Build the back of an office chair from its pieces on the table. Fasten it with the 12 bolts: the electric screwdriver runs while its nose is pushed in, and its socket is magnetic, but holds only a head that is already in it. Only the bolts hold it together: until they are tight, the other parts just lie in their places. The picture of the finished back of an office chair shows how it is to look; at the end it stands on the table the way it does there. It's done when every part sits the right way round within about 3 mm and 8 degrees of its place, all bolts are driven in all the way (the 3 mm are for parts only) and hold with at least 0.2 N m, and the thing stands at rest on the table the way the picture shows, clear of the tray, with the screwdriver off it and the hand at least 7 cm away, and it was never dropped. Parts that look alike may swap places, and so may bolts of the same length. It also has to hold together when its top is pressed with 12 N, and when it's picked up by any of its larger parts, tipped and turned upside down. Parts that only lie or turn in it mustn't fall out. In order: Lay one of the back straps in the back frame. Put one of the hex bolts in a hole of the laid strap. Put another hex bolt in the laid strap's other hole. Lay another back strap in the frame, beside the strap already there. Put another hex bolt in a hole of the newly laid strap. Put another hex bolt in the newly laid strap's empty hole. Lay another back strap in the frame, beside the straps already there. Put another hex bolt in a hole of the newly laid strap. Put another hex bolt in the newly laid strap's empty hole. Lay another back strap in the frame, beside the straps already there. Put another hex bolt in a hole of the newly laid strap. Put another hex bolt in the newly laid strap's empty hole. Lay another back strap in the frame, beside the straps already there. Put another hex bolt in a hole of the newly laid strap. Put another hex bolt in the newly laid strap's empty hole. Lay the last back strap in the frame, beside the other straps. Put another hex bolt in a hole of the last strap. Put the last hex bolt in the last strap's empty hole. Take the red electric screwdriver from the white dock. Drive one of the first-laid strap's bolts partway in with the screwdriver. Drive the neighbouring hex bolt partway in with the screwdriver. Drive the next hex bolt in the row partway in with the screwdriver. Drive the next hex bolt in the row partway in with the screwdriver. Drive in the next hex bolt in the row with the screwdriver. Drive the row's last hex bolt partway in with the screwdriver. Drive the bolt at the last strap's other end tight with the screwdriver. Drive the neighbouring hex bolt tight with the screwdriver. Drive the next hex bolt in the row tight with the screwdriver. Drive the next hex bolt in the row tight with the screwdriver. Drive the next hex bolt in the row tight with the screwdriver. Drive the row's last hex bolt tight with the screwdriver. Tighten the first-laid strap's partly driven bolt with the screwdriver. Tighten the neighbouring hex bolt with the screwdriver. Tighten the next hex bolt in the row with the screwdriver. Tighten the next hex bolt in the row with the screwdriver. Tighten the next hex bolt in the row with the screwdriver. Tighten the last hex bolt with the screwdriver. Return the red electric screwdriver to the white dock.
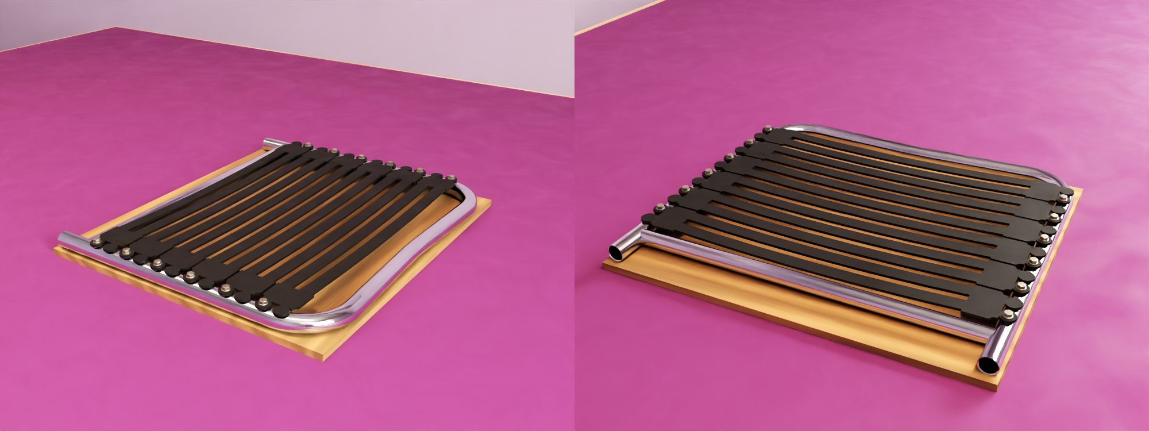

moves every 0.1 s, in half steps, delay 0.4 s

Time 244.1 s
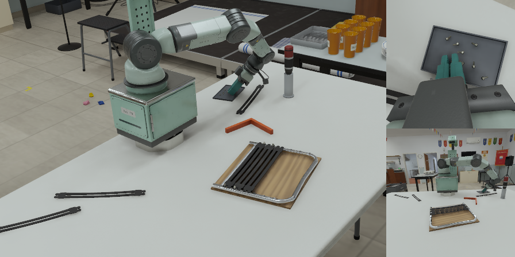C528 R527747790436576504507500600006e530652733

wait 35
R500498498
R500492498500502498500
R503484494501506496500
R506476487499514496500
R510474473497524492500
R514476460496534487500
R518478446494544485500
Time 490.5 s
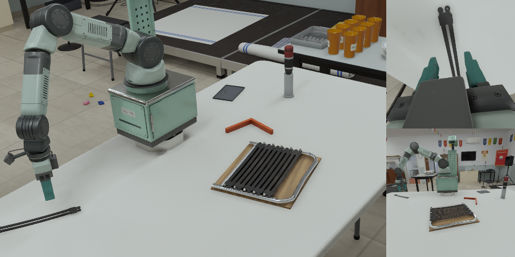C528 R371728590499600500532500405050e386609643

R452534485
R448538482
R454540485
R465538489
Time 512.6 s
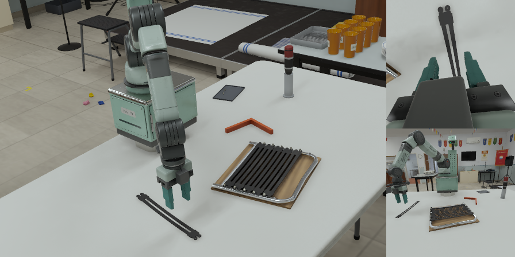C528 R471728567500600500422500438050e460608619

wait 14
R500500502500500500492
R495504505
R488510512
R480520523
R475528533
R468536540500502500500
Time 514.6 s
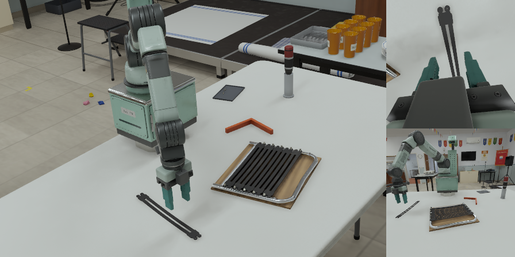C528 R471729567500600500422500437050e460608619

R466540542
R471538536
R476536529
R485532518
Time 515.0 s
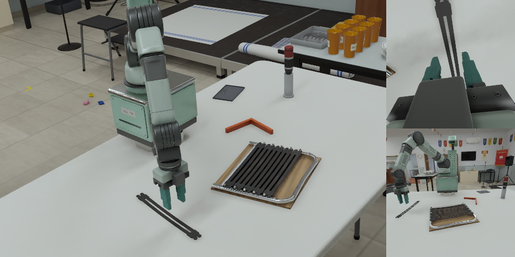C528 R468733571500600500422500437042e458608618

R492532511
R497528504
R500524500
R500516500
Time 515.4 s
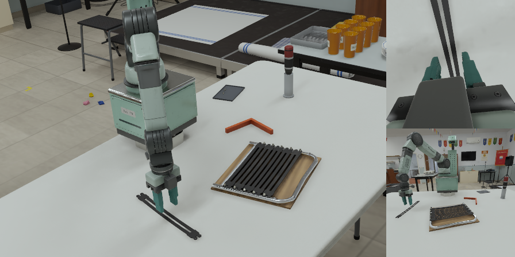C528 R461741579500600500422500438042e455610617

R500510500
hold
hold
hold
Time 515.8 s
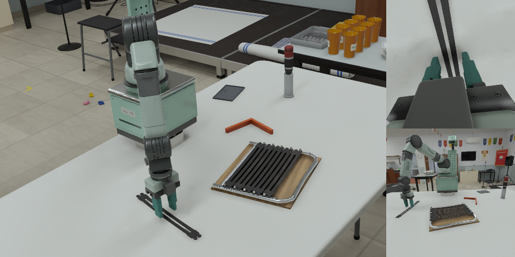C528 R460747580500600500422500438042e455614614

hold
hold
hold
hold
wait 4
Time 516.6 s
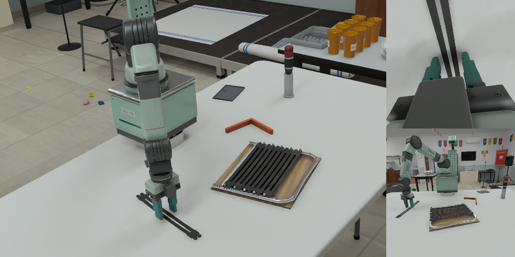C528 R460748580500600500422500438042e455615614

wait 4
R502506500
R502512500
R502512500
hold
hold
hold
R502502500500500500500
R502502500500500500480
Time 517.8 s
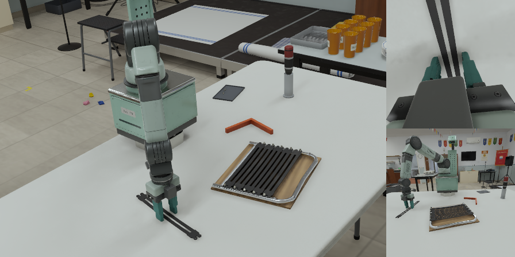C528 R461750580500600500422500438042e455617613

hold
hold
hold
hold
R500502500500500500493
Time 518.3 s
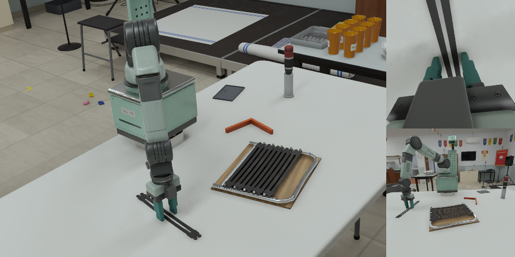C528 R461750580500600500422500438032e455616613

R500502500500500500504
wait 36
R500498500
R500492500
R504480501500502500500
R510468501500504500500
R524456501500508500500
R538446501500514500500
R556446506500520500500
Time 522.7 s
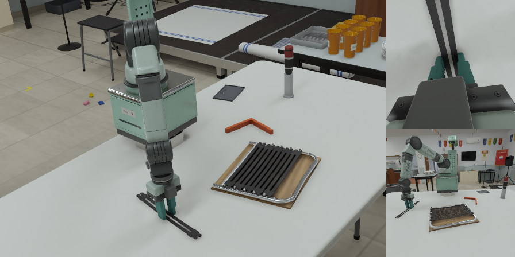C528 R461749580500600500422500438027e456615614

R570454508500524500500
R579462509502528500500
R587470512500532500500
R591482515500534500500
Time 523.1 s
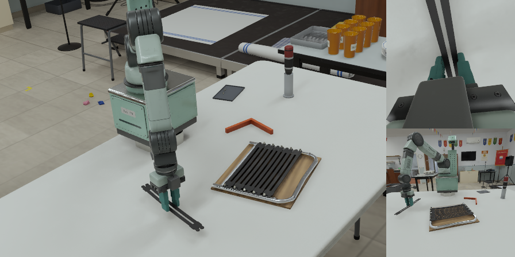C528 R467739581500600500417500444027e461607620

R593492515500534500500
R598496518500534500500
R600498522500534500500
R596500522500534500500
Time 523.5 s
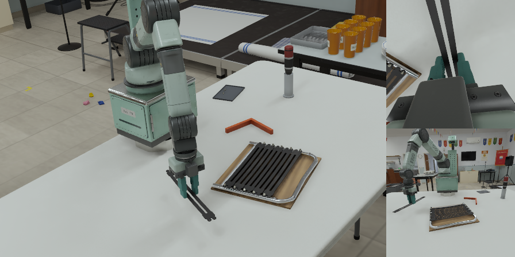C528 R484731583500600500407500464027e475603626

R600502524500534500500
R597500526500534500500
R593500527500534500500
R591498527500534500500
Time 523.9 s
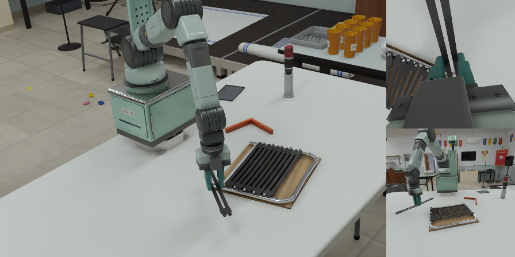C528 R502730587500600500401500485027e487605631

R597494528498534498500
R595490530498532498500
R592486531500532500500
R586486533500530500500
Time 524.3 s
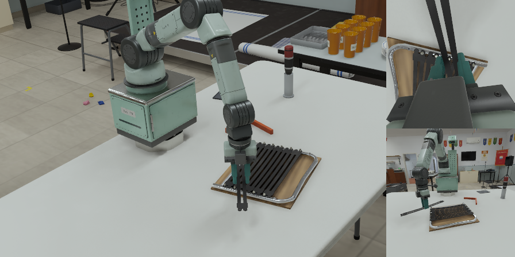C528 R525731593499600500401499513027e504610641

R577488529500528500500
R558492520500522500500
R540496516500514500500
R525496510500508498500
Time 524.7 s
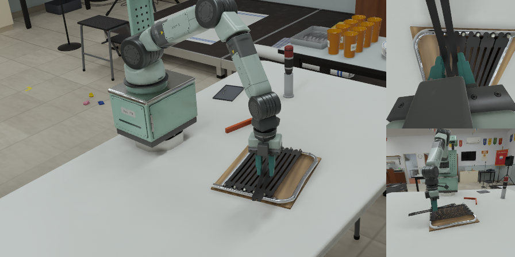C528 R542729598500600500406500534027e512613648

R510498503
hold
R500500500
hold
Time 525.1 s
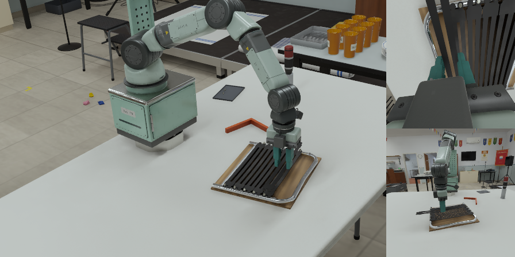C528 R555727603499600500413500549027e518616655

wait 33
R502502500
R505506505
R508512513
R517522525
R522532531500502502500
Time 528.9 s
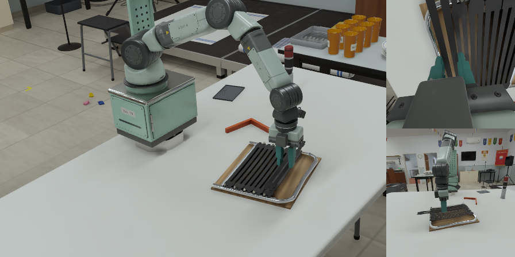C528 R557727604500600500413500550027e518617655

R527540538
R527542538
R523540534
R519536525
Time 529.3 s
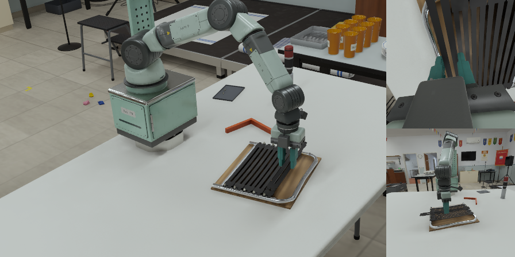C528 R559730608500600500413500550027e520618656

R510528514500500498500
R505522507
R502516502
R500510502
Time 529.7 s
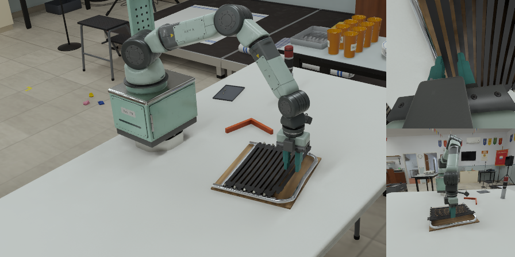C528 R564739615499600500414499551027e524624660

hold
hold
hold
hold
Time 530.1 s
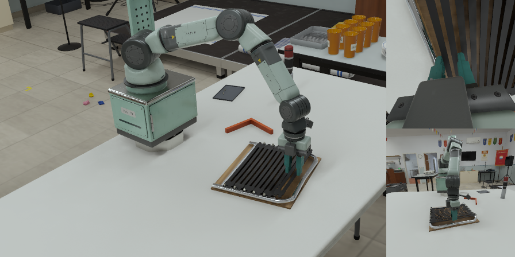C528 R565743616500600500414500551027e525628660

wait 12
R498506500
R498512500
R498510502
hold
hold
hold
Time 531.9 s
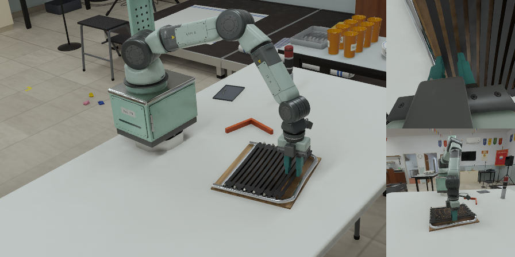C528 R565744616500600500414500551027e526629660

hold
R500500498500500500515
R500500498500500500506
hold
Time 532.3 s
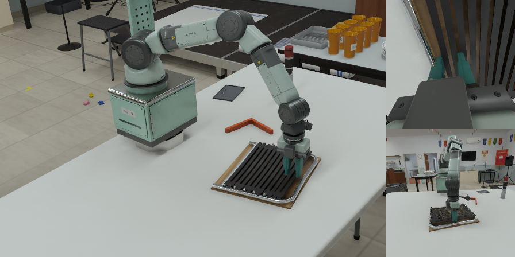C528 R565745617500600500414500551027e526629660

hold
hold
hold
hold
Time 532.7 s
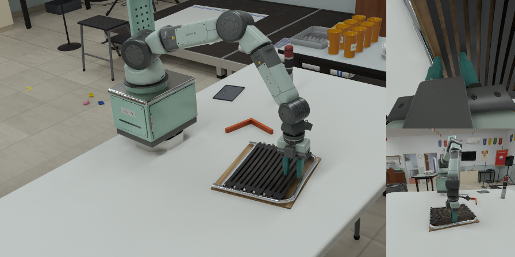C528 R565745616500600500414500551033e526629660

hold
hold
hold
hold
hold
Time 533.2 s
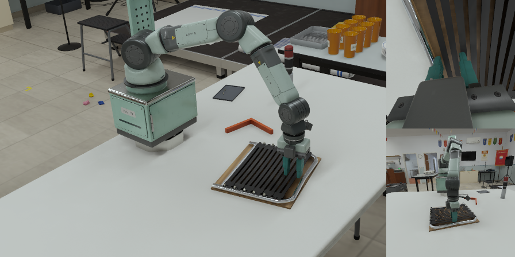C528 R565745616500600500414500551033e526629660

hold
hold
hold
hold
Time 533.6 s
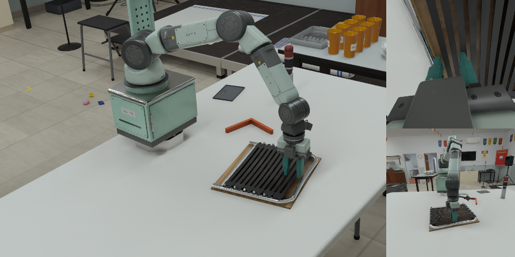C528 R565745616500600500414500551033e526629660

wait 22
R500496502
R500488502
R500482512
R498478526500498500500
R499476548500496500500
R500476569500494500500
R500486557e495468521
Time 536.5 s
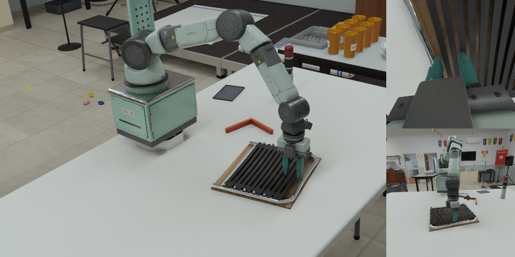C528 R565744617500600500414500551033e525628660

Re488480488
R498500502e481492465
Re479494461
Re479496461
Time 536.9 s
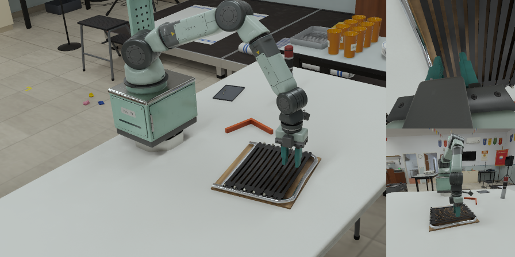C528 R565738628500600500412500548033e525619667

R500500500e479498461
R502498516500500500479e483494475
R502494557500496500500
R499492591500494500500
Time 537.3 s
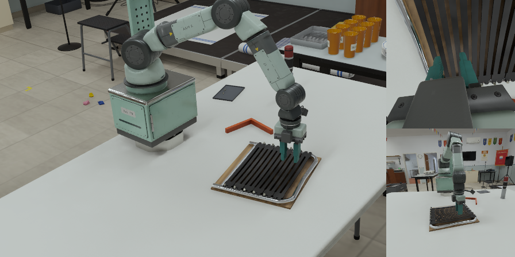C528 R564738629500600500412500548033e521617659

R497492605500494500500
R495492608500494500500
R491494606500492500500
R490496610502492500500
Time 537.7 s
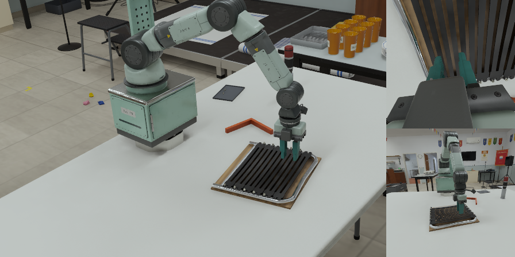C528 R565737637500600500411500546016e520614661

R489498607502494502500
R489498607500494502500
R487498603498492500500
R486500601498492502500
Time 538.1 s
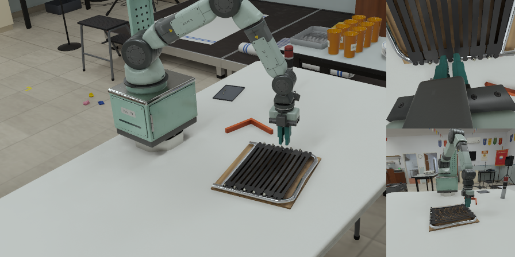C528 R563736659501600500409501542012e522608675

R481500602496494501500
R477500606493494503500
R475498602489494505500
R475498604487494506500e484500611
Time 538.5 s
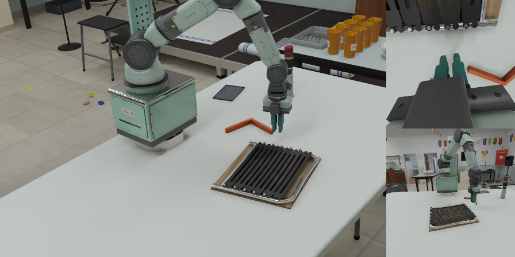C528 R561736682500600499407501537012e523605691

R475498602483492506500
R474498597483492506500
R471498603483492506500
R467498602481494505500
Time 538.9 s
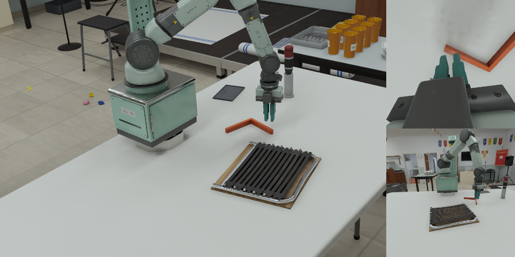C528 R556736704498600493406500533012e520604713

R466498596481494505500
R464500596481494505500
R465502592481494505500
R462502598481492505500e455530574
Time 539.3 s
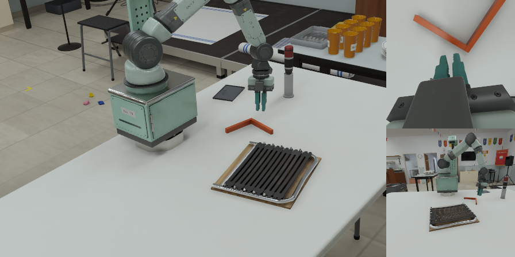C528 R550735725494598481404500528012e513607737

R460502593481492503500
R459502591483494504500
R456502593481492503500
R455504591481492503500
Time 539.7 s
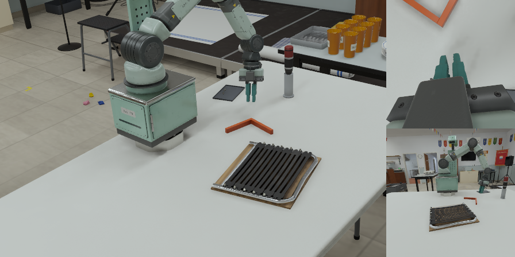C528 R543735742492595468403500524012e505611752

R453508590481494503500
R453508588481494503500e472560542
R451510586481494505500e488562529
R457514577483494504500e503564519
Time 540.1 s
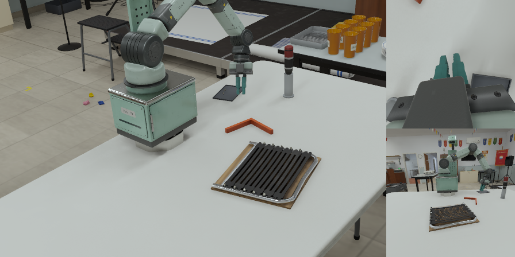C528 R534735764492588454402501518012e492621768

R464520566486494502500e508566511
R475522549490496501500
R486522530494498501500e503548507
R492520515
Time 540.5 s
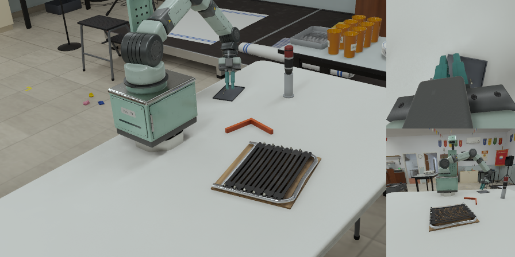C528 R524737783492581442401500513012e489634775

R497516504
R500508500
R502504500
hold
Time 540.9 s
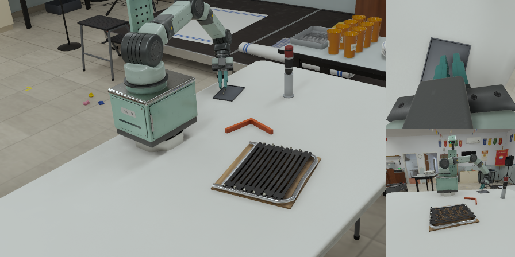C528 R519741792493577436401500511012e489645777

hold
hold
hold
hold
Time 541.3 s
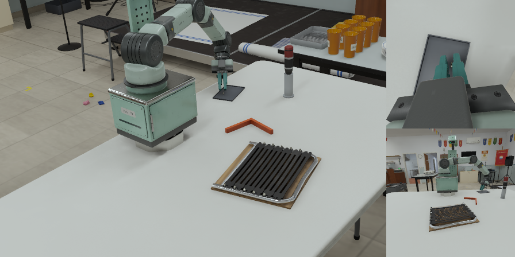C528 R519743792493577436401500511012e490646777

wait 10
R500502498
R500504498
R502506498
R502508500
R502510500
R500508502
R500508502
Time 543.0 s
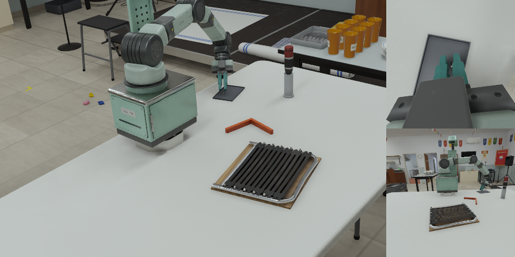C528 R519744792493577436401500511012e490646777

R500506500
R500506500
hold
hold
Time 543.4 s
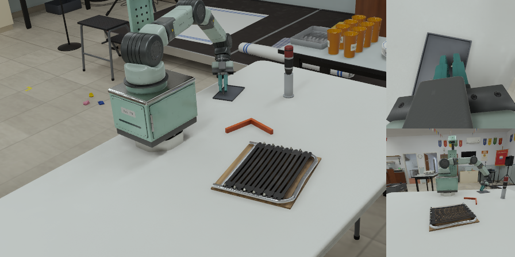C528 R519745792493577436401500511012e490648777

hold
hold
hold
hold
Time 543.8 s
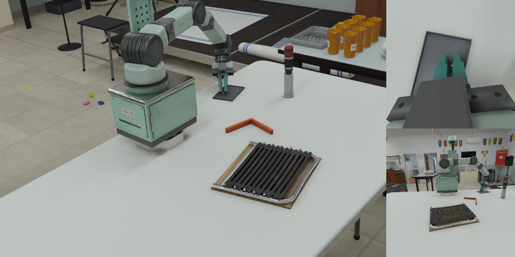C528 R519746792493577436401500511012e490649777

hold
R500502500
R500504500
hold
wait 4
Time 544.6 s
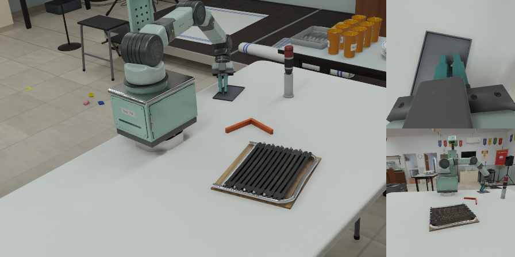C528 R519747792493577436401500511012e490649777

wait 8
R500502500500500500495
hold
hold
R500502500500500500497
hold
hold
hold
hold
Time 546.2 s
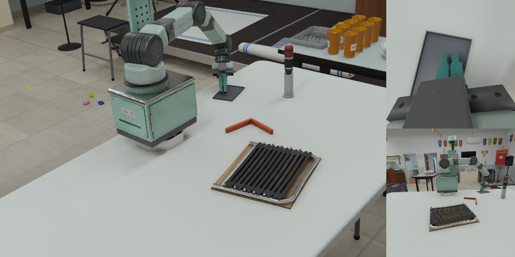C528 R519747792493576436401500511006e490650777

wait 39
R500498500
R502490498
R506482489502502502500
R510476475503504507500
R514472458507508511500
R520470444510510514500
